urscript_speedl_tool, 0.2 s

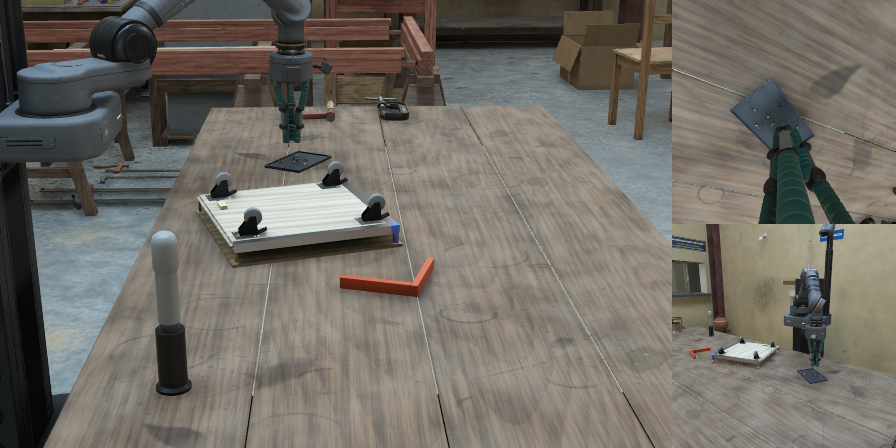R -109 586 2314, -2 100 1, -92 -2 40, 15. Base. Camera 649, 0 33 94, 100 1 0

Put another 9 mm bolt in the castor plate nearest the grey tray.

speedl(in_tool([-0.012, 0.011, 0.000, -0.04, -0.08, 0.61]), a=5)
rq_move(226)
set_base([0.000, 0.000, 0.00])
